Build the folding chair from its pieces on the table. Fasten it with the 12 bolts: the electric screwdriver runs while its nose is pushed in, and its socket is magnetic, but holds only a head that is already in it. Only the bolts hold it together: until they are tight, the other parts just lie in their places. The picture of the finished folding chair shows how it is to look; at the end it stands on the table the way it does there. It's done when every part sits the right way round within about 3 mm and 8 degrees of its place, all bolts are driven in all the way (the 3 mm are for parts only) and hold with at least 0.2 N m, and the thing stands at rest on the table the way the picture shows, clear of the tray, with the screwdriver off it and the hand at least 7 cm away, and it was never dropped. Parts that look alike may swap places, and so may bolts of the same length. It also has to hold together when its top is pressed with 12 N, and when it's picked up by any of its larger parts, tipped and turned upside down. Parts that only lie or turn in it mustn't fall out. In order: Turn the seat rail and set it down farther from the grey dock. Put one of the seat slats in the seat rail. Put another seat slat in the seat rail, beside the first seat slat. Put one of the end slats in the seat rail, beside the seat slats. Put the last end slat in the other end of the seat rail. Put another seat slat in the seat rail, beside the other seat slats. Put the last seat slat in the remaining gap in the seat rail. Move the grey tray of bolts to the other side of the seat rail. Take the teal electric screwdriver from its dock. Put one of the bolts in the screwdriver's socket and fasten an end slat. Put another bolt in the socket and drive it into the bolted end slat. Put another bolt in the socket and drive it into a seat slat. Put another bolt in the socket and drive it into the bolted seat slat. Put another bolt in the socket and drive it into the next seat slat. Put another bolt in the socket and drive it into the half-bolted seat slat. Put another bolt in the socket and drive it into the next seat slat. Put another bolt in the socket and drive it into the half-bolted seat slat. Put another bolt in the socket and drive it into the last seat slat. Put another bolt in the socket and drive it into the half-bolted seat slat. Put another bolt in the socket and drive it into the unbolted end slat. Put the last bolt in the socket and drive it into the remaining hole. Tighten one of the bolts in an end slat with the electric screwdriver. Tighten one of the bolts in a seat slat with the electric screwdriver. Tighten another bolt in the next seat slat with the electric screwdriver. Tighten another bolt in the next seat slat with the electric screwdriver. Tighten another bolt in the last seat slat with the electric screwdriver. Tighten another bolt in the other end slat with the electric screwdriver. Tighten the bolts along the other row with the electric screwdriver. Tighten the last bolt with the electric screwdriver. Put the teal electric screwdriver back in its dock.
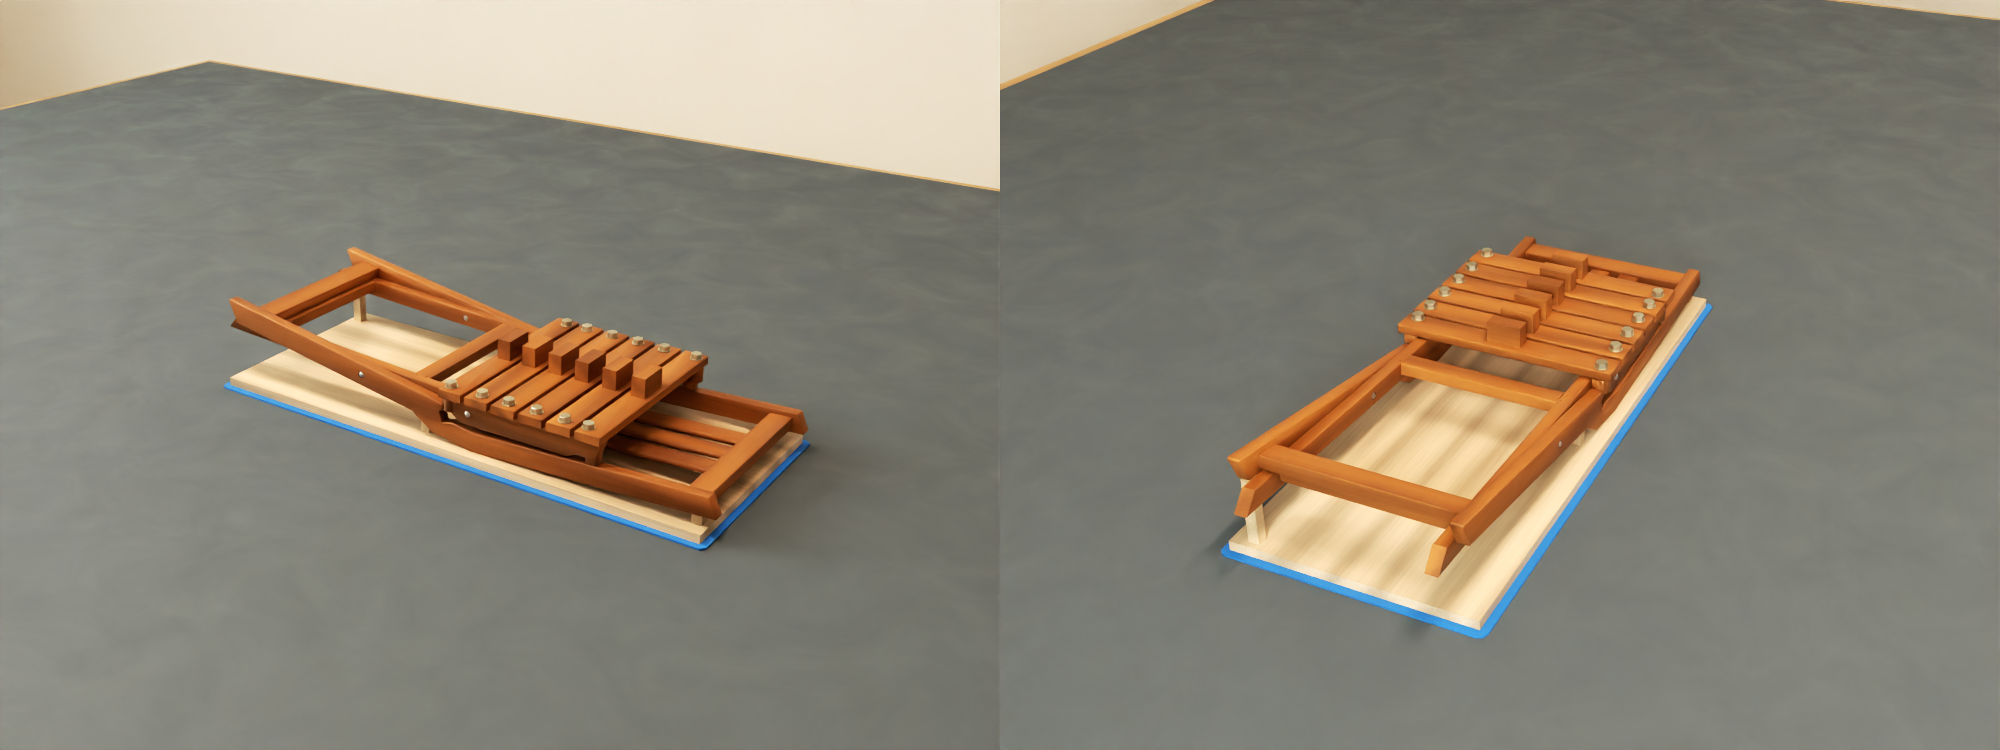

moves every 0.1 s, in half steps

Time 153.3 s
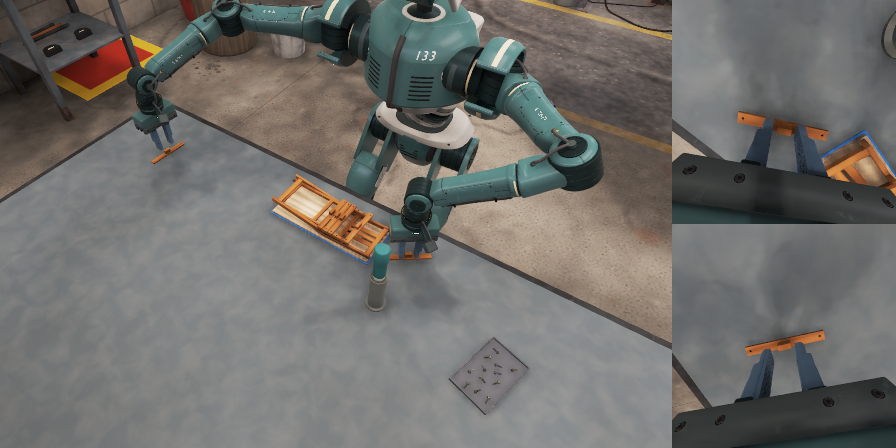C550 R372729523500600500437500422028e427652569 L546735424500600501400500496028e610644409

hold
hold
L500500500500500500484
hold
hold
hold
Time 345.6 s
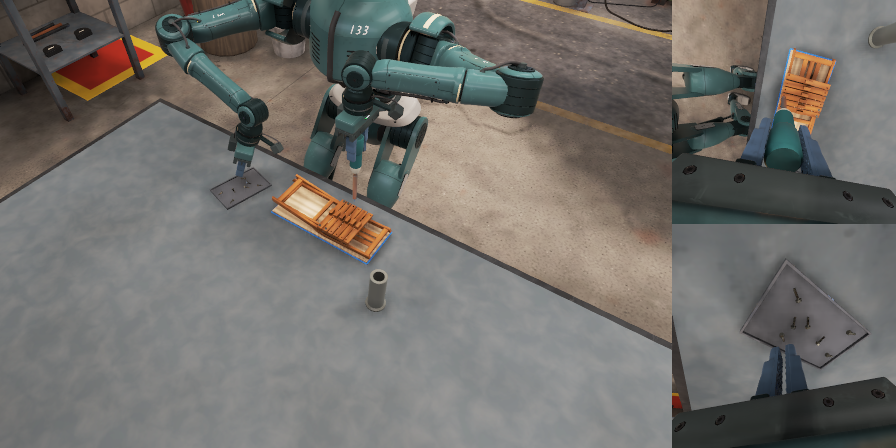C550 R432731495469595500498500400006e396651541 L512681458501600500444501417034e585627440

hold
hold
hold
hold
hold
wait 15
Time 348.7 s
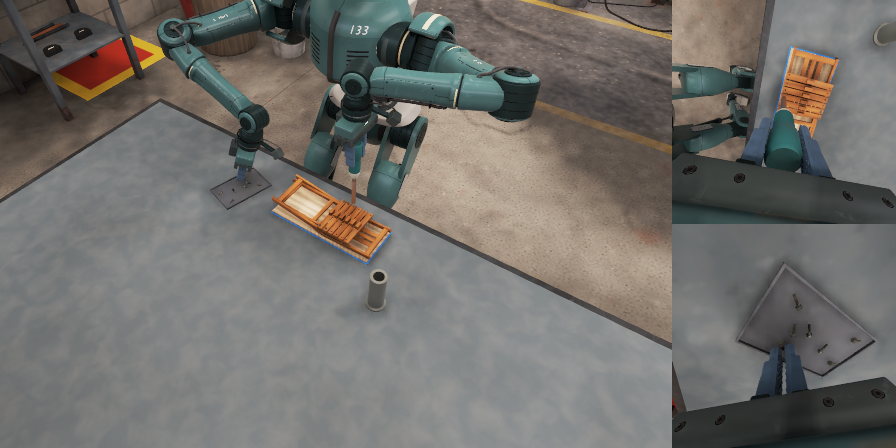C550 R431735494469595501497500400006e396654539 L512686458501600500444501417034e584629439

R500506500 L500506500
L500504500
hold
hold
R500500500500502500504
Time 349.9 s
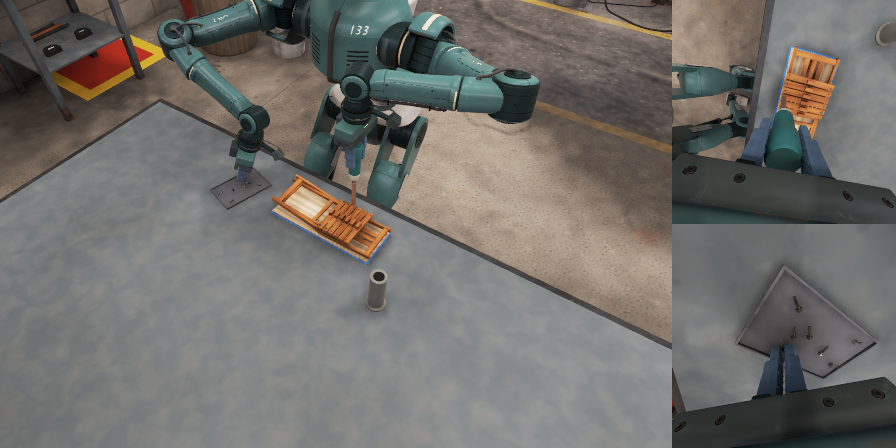C550 R432735494469595501496500400005e397654539 L512687458501600500444501417034e584629439

R500502498500500498500
R500502498499500492500
R500502498498500486500
R500504498500500478500
R500504498499500473500
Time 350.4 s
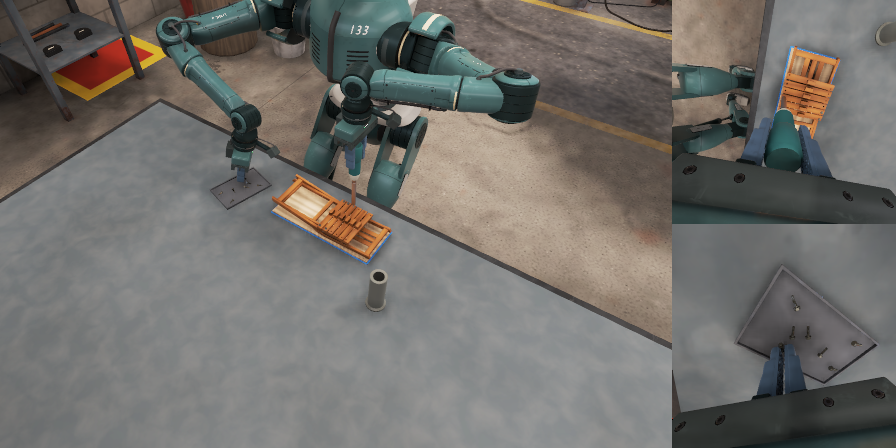C550 R432735494481598501496500400005e395654543 L512687458501600500444501417034e584629439

R500504500499500471500
R500504500499500473500
R500502500499500480500
R500502500500500486500
hold
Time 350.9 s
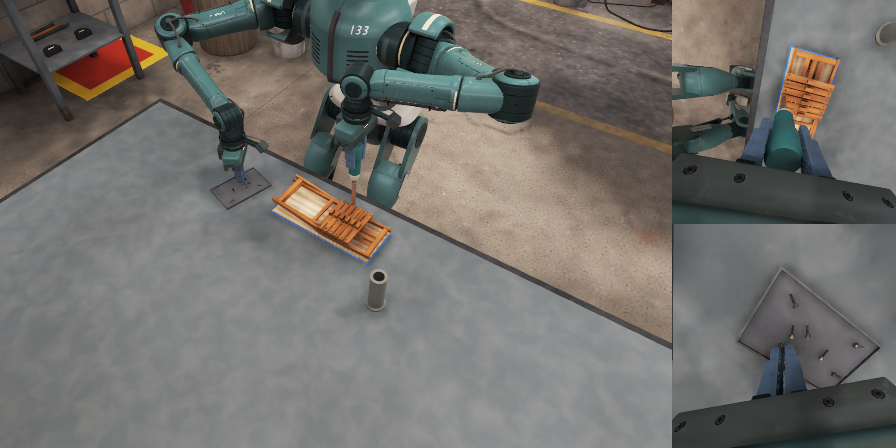C550 R432736494500600500496500400005e392656551 L512687458501600500444501417034e584629439

hold
hold
R500502500500500500495
hold
hold
hold
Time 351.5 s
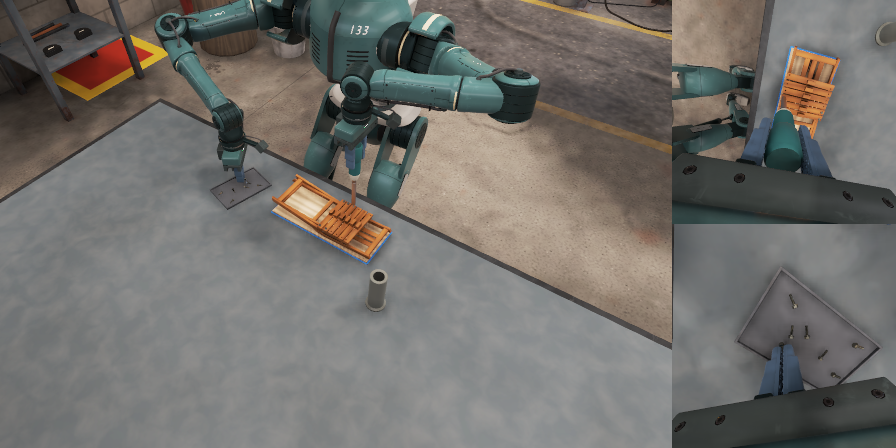C550 R432736494500600500496500400002e392656552 L512687458501600500444501417034e584629439

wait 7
R500500502
R500494502 L500500500
R500486502
R500478500 L500502500
R500476500 L500504500
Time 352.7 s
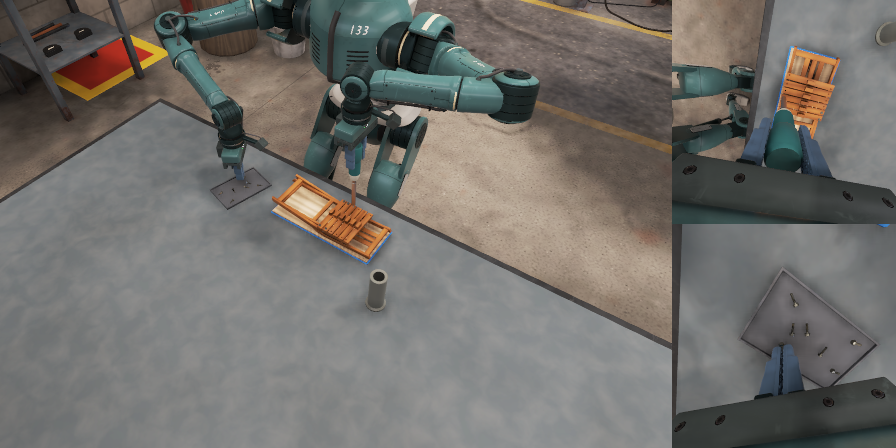C550 R432733494500600500496500400002e391655552 L512688458501600500444501417034e584629439

R500478498
R500482498
R500490500 L500500500
hold
L500500500
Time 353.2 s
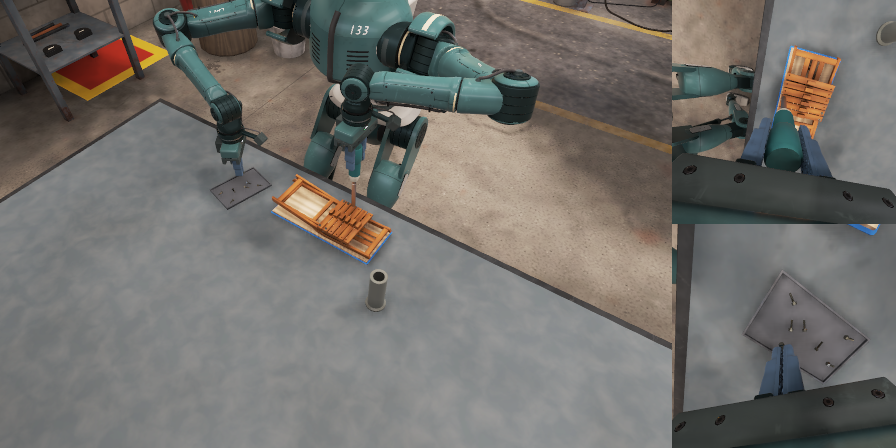C550 R432730494500600500496500400002e391653553 L512689458501600500444501417034e584630439

L500500500
hold
L500500500
hold
hold
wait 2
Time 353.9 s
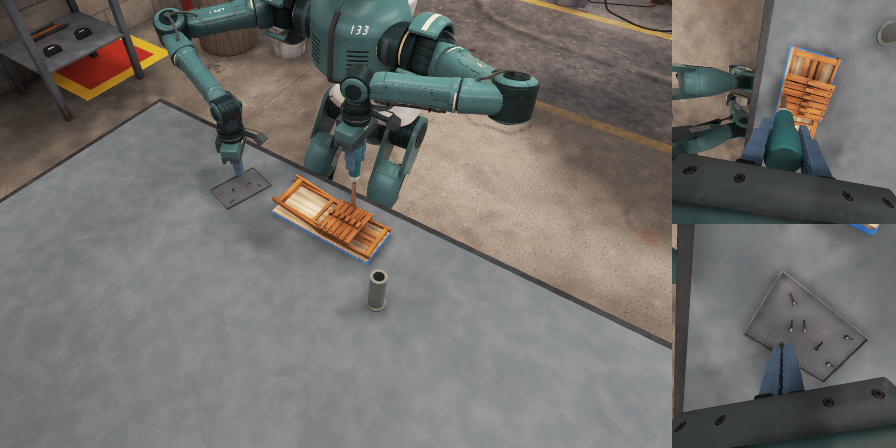C550 R432730494500600500496500400002e391653553 L512689458501600500444501417034e584630439

hold
hold
hold
hold
hold
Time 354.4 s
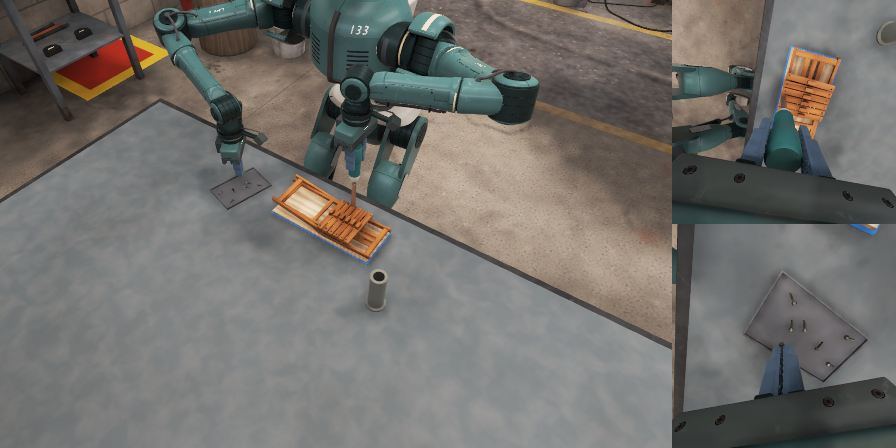C550 R432730494500600500496500400002e391653553 L512689458501600500444501417034e584630439

R507492497498502498500e500490498 L500506500
R516482491497502493500 L500510500
R529466483496506489500 L500512500
R541454473495508485500
R559448464492510478500
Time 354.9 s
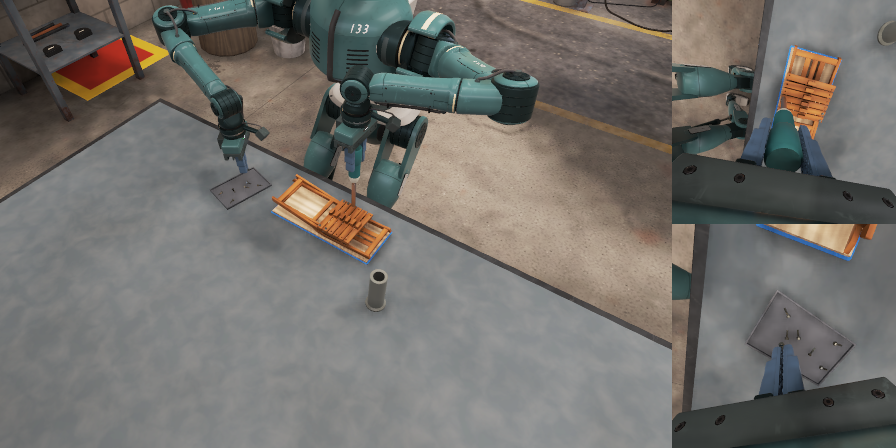C550 R437723491507600497492498400002e391650551 L512690458501600500444501417034e584630439

R573452456489514472500
R584464450489516468500
R591476445490518464500
R597488442488518461500e516526464 L500508500
R598494440489518459500
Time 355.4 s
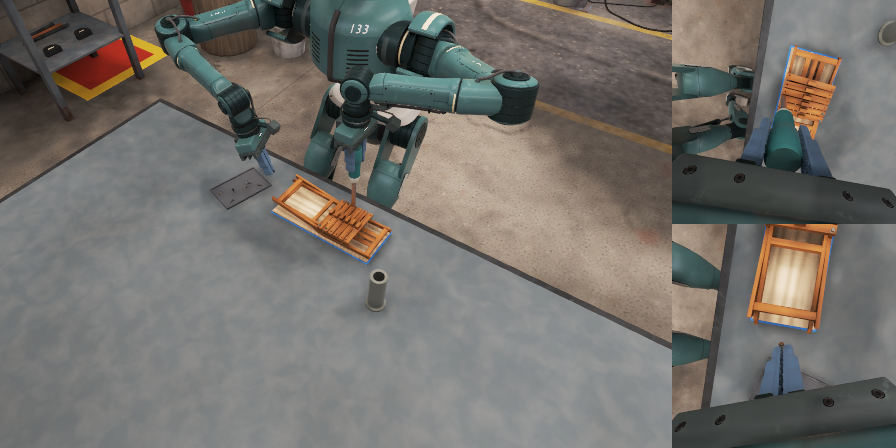C550 R459715477534593485477493403002e394654544 L512690458501600500444501417034e584630439

R598500438491518458500
R596506439493516458500
R591514445492514462500
R584524450494514466500
R569532455495512473500
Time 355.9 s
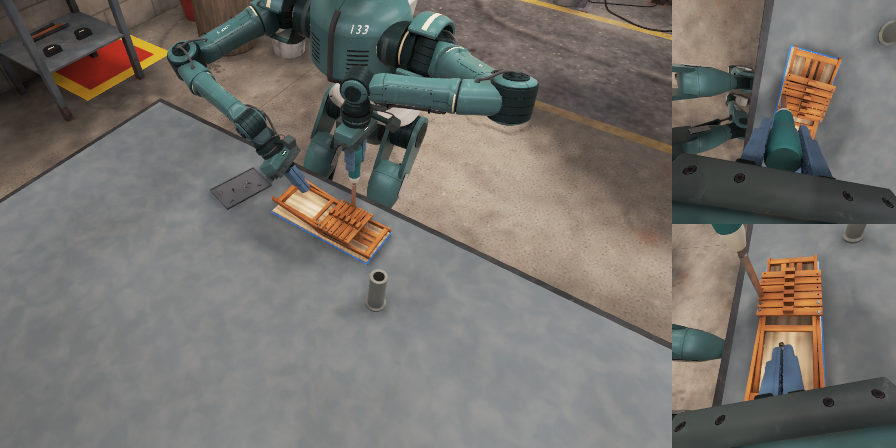C550 R484717463560575474462498408002e402668534 L512690458501600500444501417034e584630439

R557540463496508479500 L500508500
R541538475498504487500
R525532482
R514524490
R507518495
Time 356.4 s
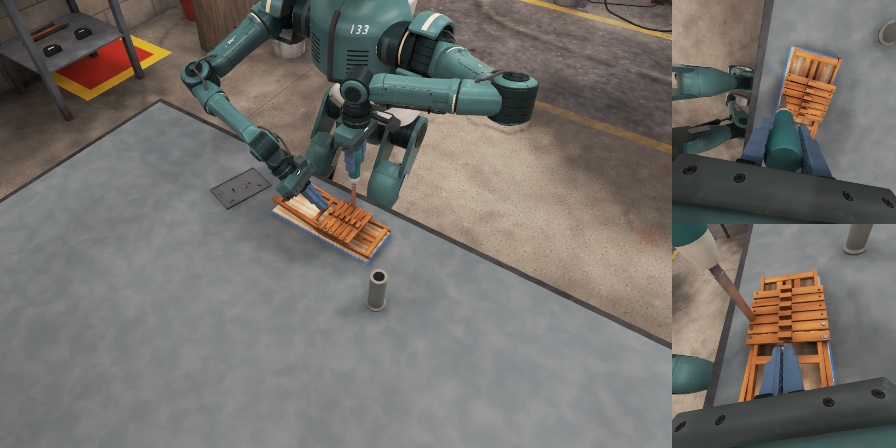C550 R494725456567568470458501409002e409677530 L512690458501600500444501417034e584630439

R502512498 L500504500
L500500500
R500506500 L500498498
hold
hold
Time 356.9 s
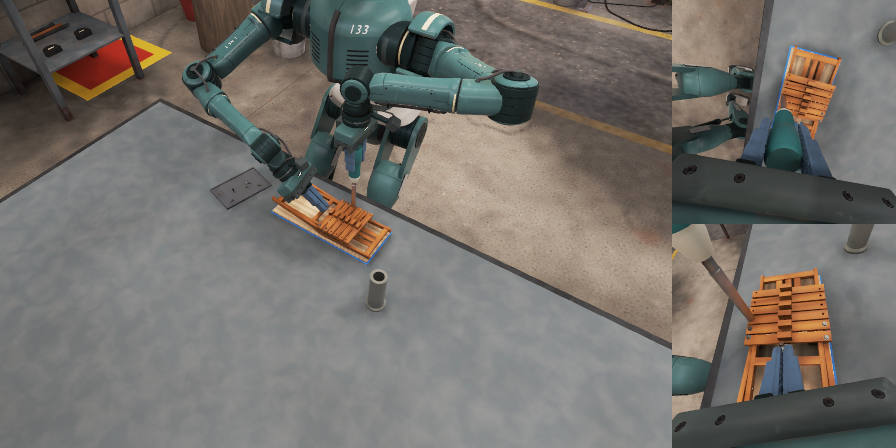C550 R494726456567568470458501409002e410677529 L512689458501600500444501417034e584630439

hold
hold
hold
hold
hold
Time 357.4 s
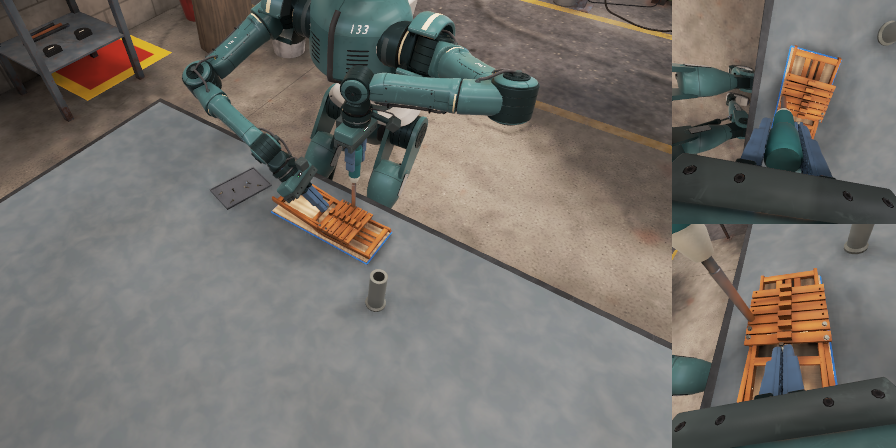C550 R494726456567568470458501409002e410677529 L512689458501600500444501417034e584630439

hold
hold
hold
hold
hold
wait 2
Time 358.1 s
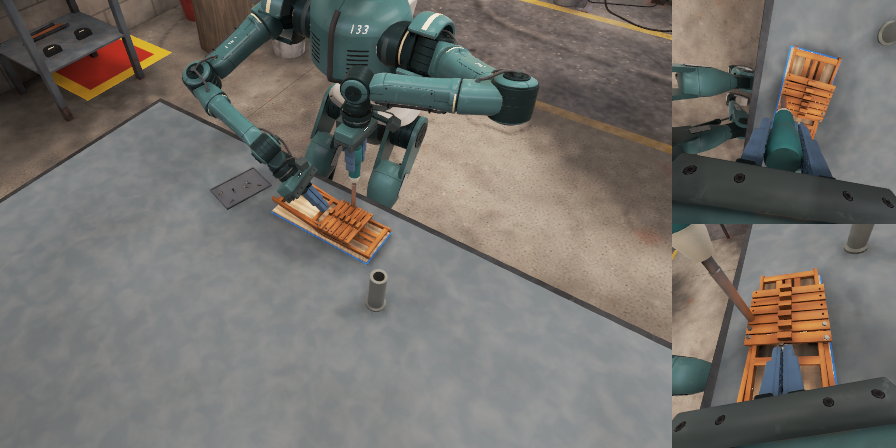C550 R494726456567568470458501409002e410677529 L512689458501600500444501417034e584630439

hold
hold
hold
hold
hold
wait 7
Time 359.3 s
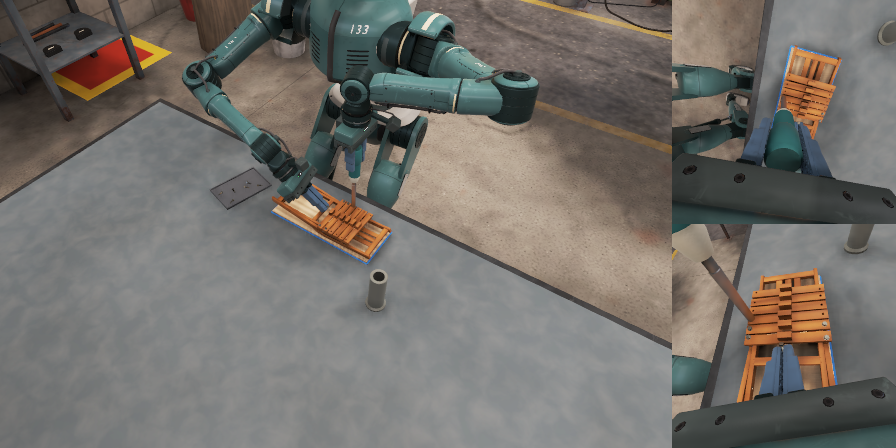C550 R494726456567568470458501409002e410677529 L512689458501600500444501417034e584630439

hold
hold
hold
hold
hold
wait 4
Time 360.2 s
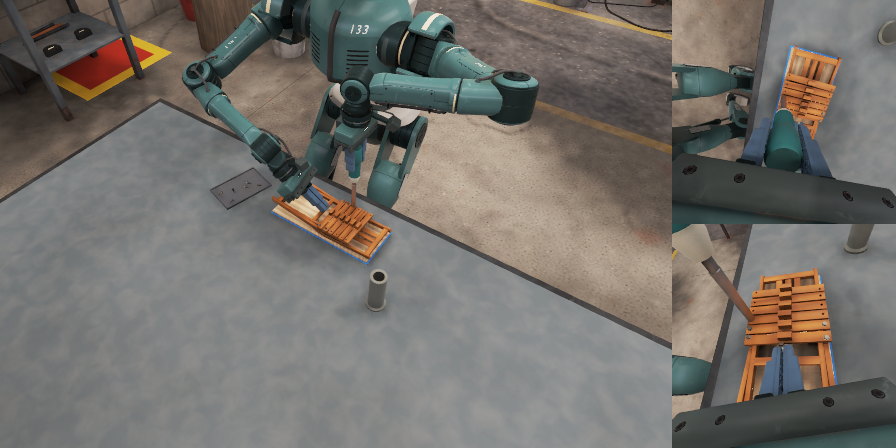C550 R494726456567568470458501409002e410677529 L512689458501600500444501417034e584630439

hold
hold
hold
hold
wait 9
L500500500
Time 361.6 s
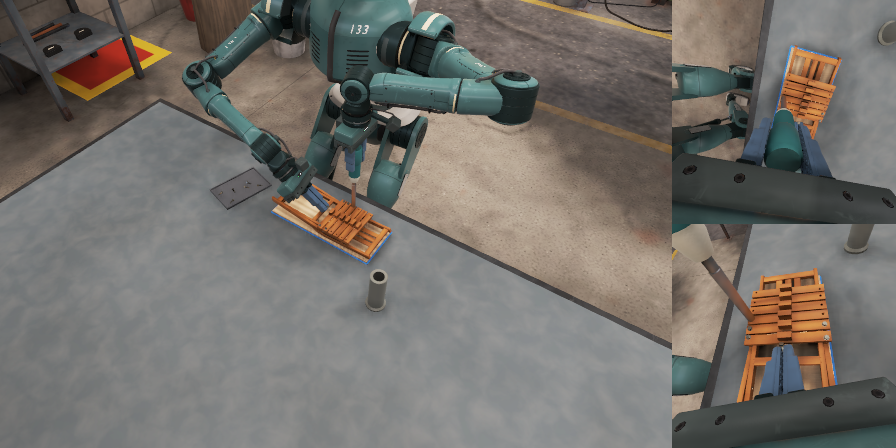C550 R494726456567568470458501409002e410677529 L512689458501600500444501417034e584630439

L500498500
L500492500
L500486500
L498480500
L496478497
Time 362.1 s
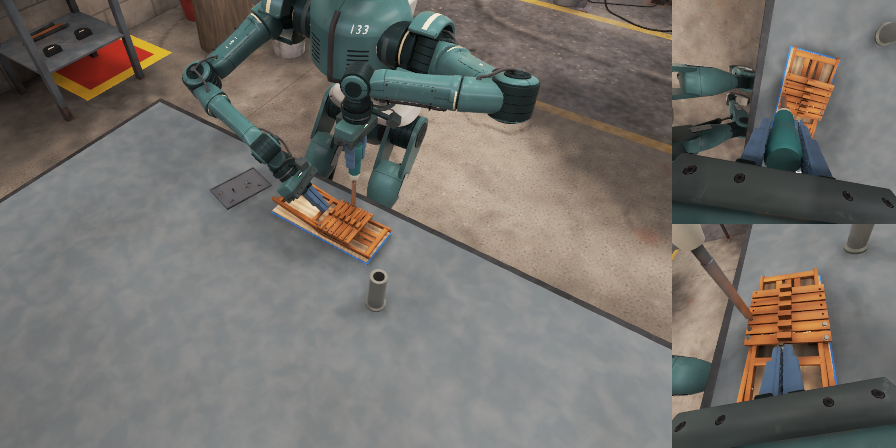C550 R494726456567568470458501409002e410677529 L512687458501600500444501417034e584629439

L495476495
L495474495e497484504
R498504502 L493474495
R497498504 L491472494
R492488501500500500500 L489472492
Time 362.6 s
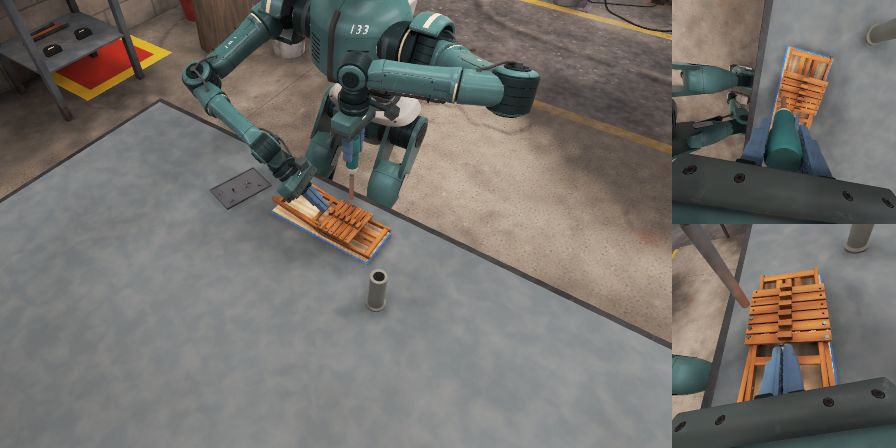C550 R494726456567568470458501409002e410677529 L510680457501600500444501417034e583626439

R485474495498500498500 L488472490
R476464488495500491500 L481472482
R469460480492500486500 L468472474
R462464471490500478500 L452472461
R454470462487500471500 L440472449e448482495
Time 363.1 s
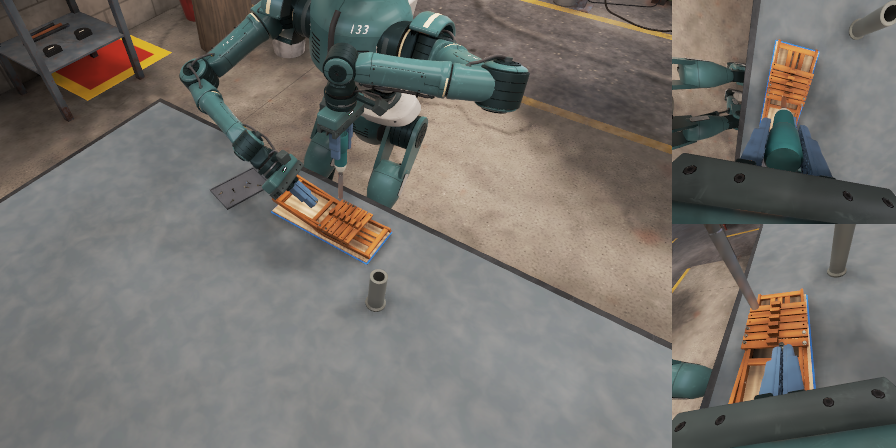C550 R486717451575557466458501409002e407678533 L502673450501600501444501417034e577623439

R450478459486500465500 L431472439
R449480457484500463500 L426470434
R455482458482500462500 L428474437
R460484459483500467500 L432480446
R474486463486500473500 L444486460
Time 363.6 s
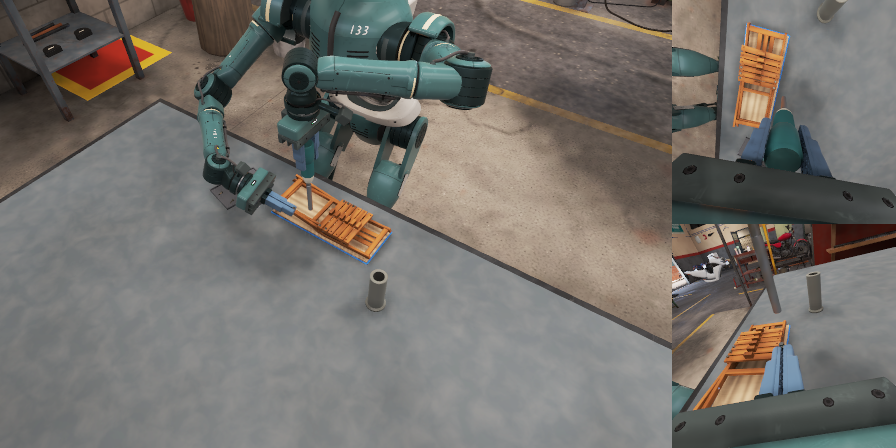C550 R474712440588526461459501409002e413691536 L484667434501600501444501417034e560620438

R490486466489502480500 L456492474
R505490472494502487500 L471498489e471494505
R514494478497500493500 L484500499
R517494485 L493500503
R514496490
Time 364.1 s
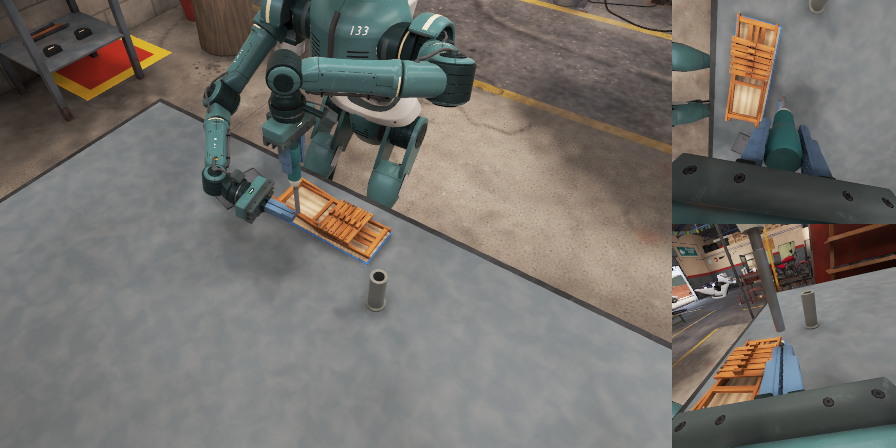C550 R476710434590517460459501409002e420694531 L478667432501600500444501417034e552619438

R509498495
L500498500
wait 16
R500500500
hold
hold
R500500500 L498500502
L495502503
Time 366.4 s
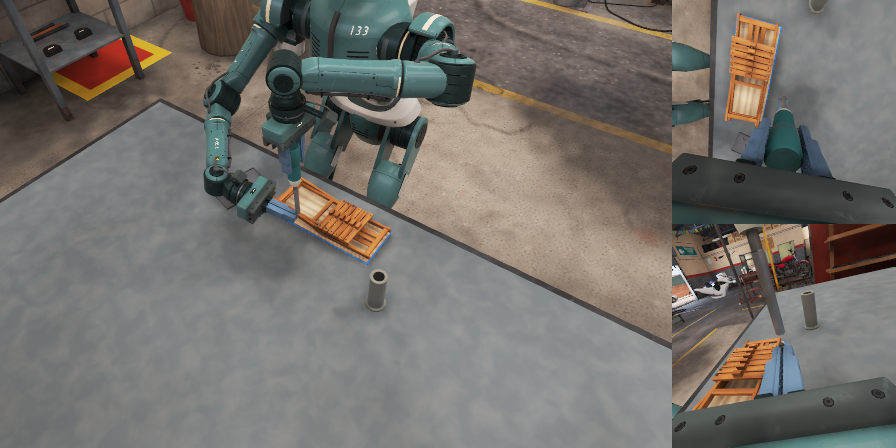C550 R477710434590517460459501409002e420693530 L478667432501600500444501417034e552620438

L493504505
L493504505
L493502505
L495500503
L498502502
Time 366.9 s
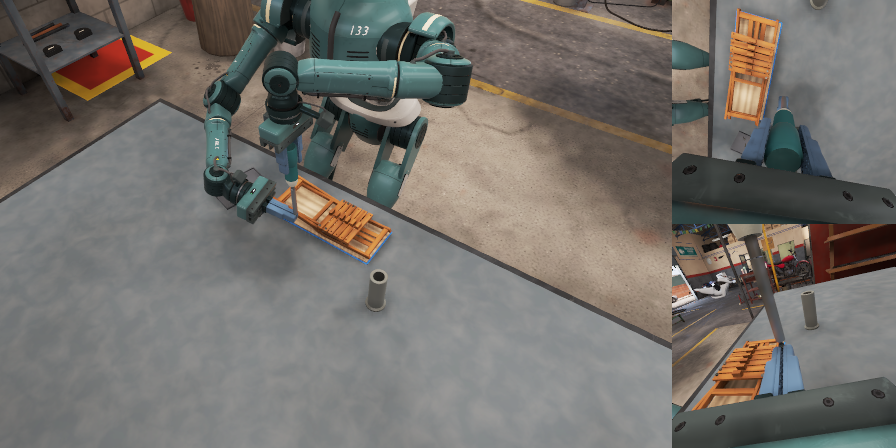C550 R477710434590517460459501409002e420693530 L476668433501600500444501417034e551620438

L500504502
L502504500
L502502500
hold
L500500500
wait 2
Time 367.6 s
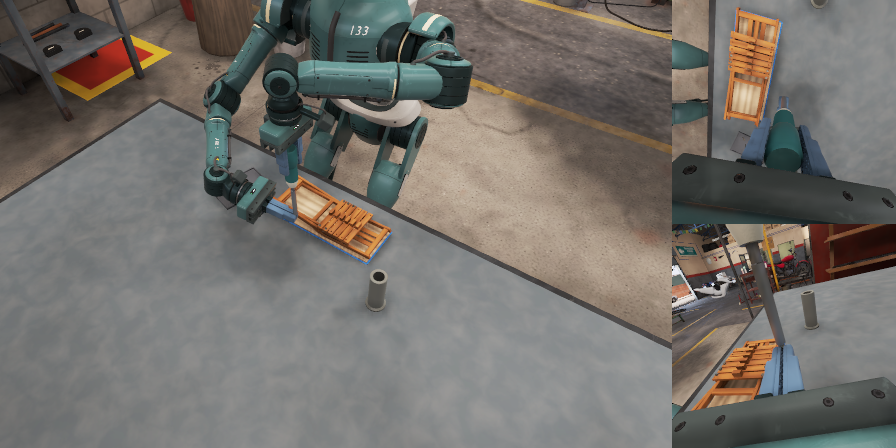C550 R477710434590517460459501409002e420693530 L476669434501600500444501417034e551620438

R500498500
hold
L500502500
L500504502
L500506500
L500508500
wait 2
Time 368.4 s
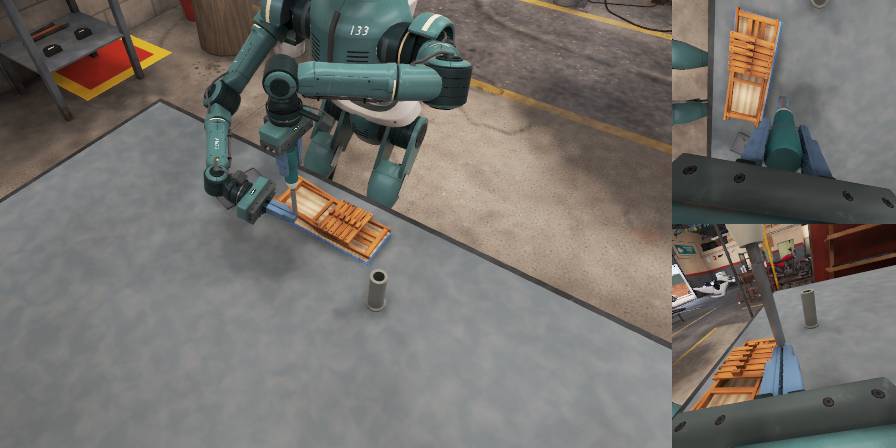C550 R477710434590518460459501409002e420693530 L476670434501600500444501417034e551621438

L500506500
L500508500
hold
hold
L502508500
hold
